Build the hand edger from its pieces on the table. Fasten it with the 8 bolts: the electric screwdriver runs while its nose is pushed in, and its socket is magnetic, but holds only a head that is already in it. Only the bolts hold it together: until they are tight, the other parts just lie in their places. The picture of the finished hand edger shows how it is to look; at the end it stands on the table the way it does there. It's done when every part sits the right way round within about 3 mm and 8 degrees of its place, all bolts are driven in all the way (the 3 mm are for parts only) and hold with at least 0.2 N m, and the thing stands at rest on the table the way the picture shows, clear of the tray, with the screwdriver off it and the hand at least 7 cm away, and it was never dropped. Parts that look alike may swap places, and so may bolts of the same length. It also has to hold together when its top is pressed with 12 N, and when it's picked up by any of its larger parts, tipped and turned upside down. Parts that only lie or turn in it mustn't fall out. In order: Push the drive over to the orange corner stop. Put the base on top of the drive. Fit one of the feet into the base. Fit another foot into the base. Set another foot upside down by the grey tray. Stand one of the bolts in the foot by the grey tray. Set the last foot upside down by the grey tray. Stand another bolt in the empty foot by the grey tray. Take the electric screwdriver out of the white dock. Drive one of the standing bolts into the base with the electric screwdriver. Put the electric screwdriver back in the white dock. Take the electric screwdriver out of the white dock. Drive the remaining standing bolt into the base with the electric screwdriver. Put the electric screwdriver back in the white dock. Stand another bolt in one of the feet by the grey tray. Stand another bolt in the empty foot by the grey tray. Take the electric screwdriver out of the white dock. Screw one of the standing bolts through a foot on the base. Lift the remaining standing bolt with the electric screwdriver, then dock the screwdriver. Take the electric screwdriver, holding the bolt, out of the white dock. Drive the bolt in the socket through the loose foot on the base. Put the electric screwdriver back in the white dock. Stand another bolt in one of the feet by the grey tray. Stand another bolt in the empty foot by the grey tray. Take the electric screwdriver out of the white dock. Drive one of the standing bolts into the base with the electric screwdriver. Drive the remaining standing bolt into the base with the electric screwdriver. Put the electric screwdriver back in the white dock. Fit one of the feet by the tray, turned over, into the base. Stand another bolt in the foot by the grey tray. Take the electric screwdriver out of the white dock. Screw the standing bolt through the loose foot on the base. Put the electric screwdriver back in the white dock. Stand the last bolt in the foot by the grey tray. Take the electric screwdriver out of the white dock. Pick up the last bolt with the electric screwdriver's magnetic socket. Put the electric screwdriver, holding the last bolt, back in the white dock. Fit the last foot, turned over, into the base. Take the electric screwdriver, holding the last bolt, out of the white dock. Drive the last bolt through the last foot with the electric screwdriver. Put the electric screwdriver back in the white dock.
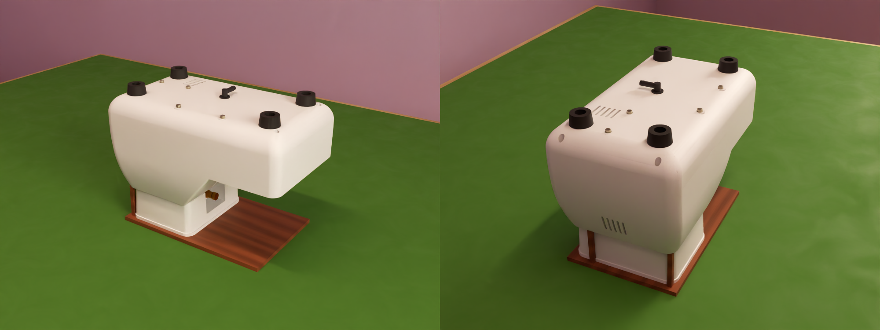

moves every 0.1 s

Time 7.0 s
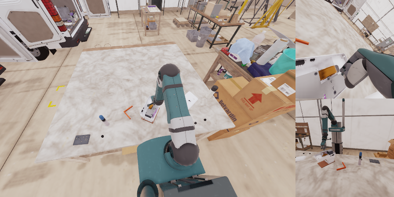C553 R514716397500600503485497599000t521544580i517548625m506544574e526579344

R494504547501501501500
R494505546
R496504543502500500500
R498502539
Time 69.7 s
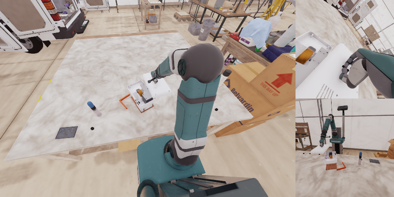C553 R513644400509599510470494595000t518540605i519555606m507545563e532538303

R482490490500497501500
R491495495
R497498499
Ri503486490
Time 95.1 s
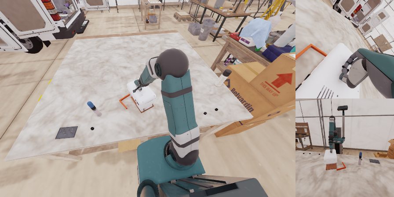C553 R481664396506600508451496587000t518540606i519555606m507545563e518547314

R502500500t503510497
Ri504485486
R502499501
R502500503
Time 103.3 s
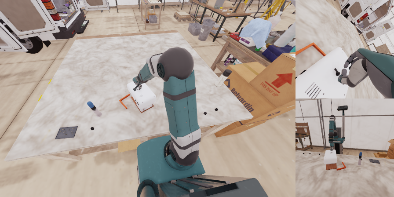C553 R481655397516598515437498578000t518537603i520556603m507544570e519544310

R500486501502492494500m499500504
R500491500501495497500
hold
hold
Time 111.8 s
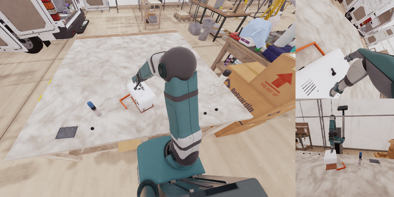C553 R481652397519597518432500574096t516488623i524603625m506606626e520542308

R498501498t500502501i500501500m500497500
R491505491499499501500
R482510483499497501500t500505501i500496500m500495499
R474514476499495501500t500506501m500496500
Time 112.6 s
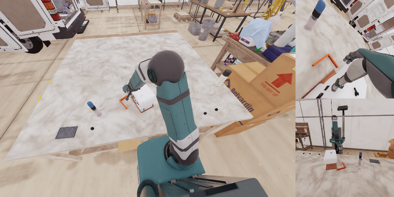C553 R460662379512598516424499565076t516501626i524591626m506592625e512544306

R461516468498493502500i500490500m500488500
R460517468497493502500t499505499i500495500m500495500
R459517468497494502500t499509500i500490500m500494500
R459518470497494502500t500511500i500495500m500495500
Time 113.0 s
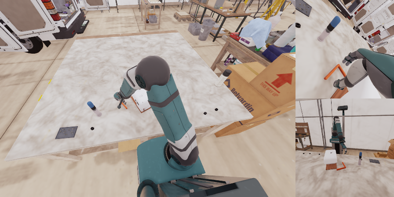C553 R444669366508599513418499558059t515509625i524582626m506584625e503547306

R459518471498494502500t500510500i500495500
R458519471498494502500t500502500i500495500m500495500
R458519472498494502500t500503500i500495500m500495500
R460519472497495502500t500503500i500496500m500495500
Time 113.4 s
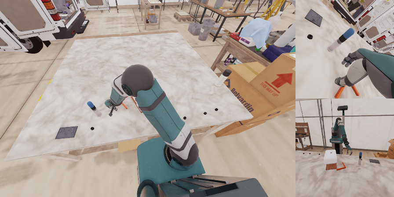C553 R428677356505599511414499551048t515515625i524577626m506578626e492553305

R461519472497495502500t500504500i500497500m500496500
R461521473498495502500t500503499i500497499m500498499
R459522473497496502500t501510498i500494499m500495499
R460522471497496502500t500501500i500501500m501500500
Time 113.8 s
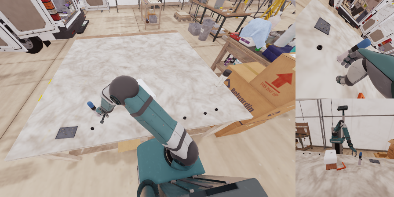C553 R409687343503600506410500544035t516523624i524571625m506573625e481562304

R462522470497496502500i500502501
R463522472497496502500
R464521474498496501500m500501500
R463519476498497501500
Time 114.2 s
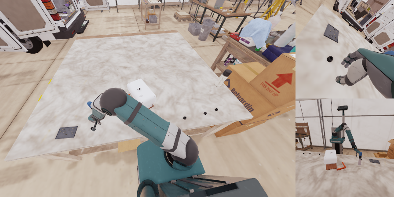C553 R393696332501600503408500539040t515520625i524574626m507575625e471573300

R465515478498498501500
R472511482498498501500
R482508487
R492504493
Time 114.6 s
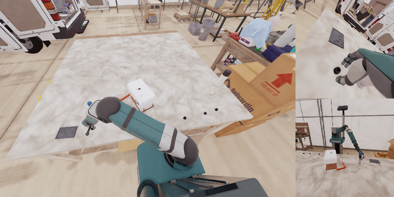C553 R382701325500600500407500536040t515520625i524574626m507575625e465582297

R498501497500500501500
R500500499
hold
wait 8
R500500500
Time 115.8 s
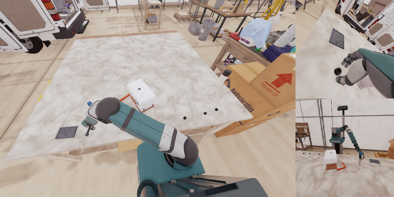C553 R382701325500600500407500536040t515520625i524574626m507575625e464582297

R498505501
R496511502
R495513501
R497513500
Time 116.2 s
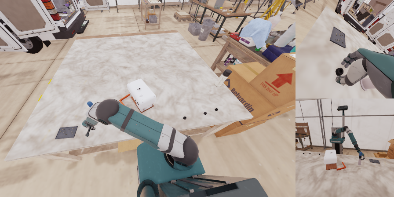C553 R381705325500600500407500536040t515520625i524574626m507575625e463586297

R498510499
R499509500
R500505500
hold
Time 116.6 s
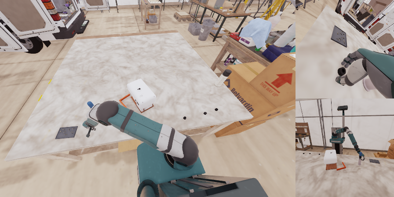C553 R380708325500600500407500536040t515520625i524574626m507575625e461589297

hold
Ri500500499
hold
Rt500505500i500495500m500495500
Ri500496500
Rt500505500i500496500m500495500
Rt500506500i500495500m500495500
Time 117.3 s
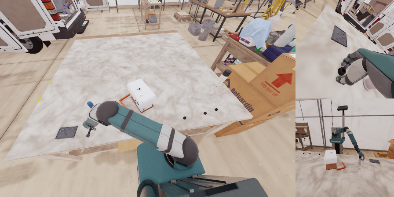C553 R380708325500600500407500536035t515521625i524570625m507570625e461589298

Rt500503499i500499500m500499500
Rt500507499i500499500m500498500
Rt501510498i500498499m500497499
hold
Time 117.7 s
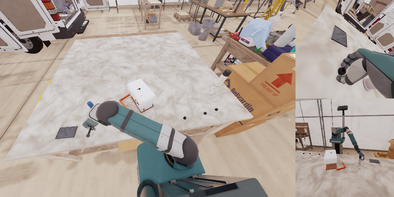C553 R380708325500600500407500536027t515525624i524568625m507567625e461589297

Ri500498500
Ri500499500
Ri500499500
Ri500499500m500498500
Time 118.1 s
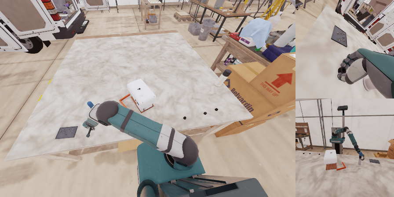C553 R380708325500600500407500536021t516530623i524566625m507565624e462589297

hold
Rt500503500i500499500
hold
Ri500498500m500497500
Rt500504499m500497499
Rm499496499
Ri500498500
hold
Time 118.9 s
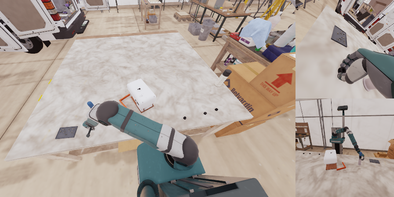C553 R380708325500600500407500536019t516530624i524564625m506564625e462589297

Rm500497499
Rt499505499
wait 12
R500499500
R500491501
R502481502
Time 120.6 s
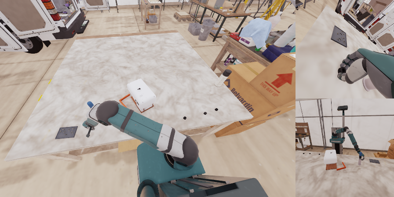C553 R380707325500600500407500536019t515530624i524563625m506564625e462588297

R506474505500501500500m500496499
R510471508500502500500
R515466513500503500500
R520460517500504499500i499498499
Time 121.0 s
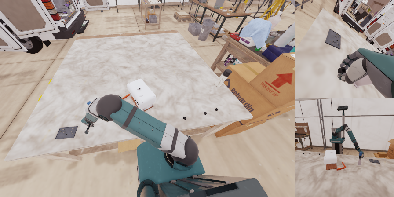C553 R384694329499600500408499539019t515530624i524563625m506564625e467577298

R522457519500504499500
R522456519500505500500
R521456520500505500500
R521456521500505499500
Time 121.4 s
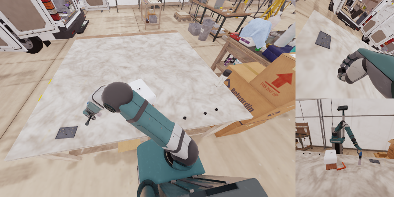C553 R393675336499600500411499545019t515530624i523563625m506564625e478562298

R520455520500505499500
R520454519500505499500i500499500
R522456519500505499500
R524460521500505499500
